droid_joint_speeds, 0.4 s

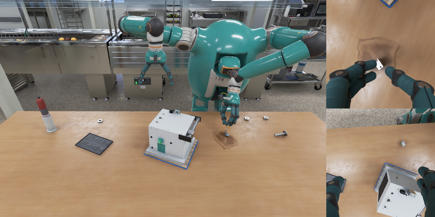R joints -30 102 59 125 108 -93 -52, 309 -396 260, 0 0 -100, 0 100 0, 126, tips 0 -75 146, 12 74 147, -12 74 147. L joints 115 25 -109 124 -132 66 -22, 369 -44 66, 44 -17 -88, -86 -35 -37, 14, tips 0 16 145, 12 -15 146, -12 -15 146. Torso joints 450. Base. Camera 1094 -365 607, -84 0 -54, 0 100 0

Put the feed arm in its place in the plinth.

[0.00, 0.00, 0.00, 0.00, 0.00, 0.00, 0.00, 0.00, 0.000, 0.000, 0.000, 0.000, 0.000, 0.000, 0.000, 0.000, 0.000, -0.05, -0.04, -0.03, -0.09, -0.04, -0.03, -0.02, 0.89, 0.000, -0.002, 0.000, 0.000, 0.000, 0.000, 0.000, 0.000, 0.000, 0.000, 0.000, 0.000, 0.000]
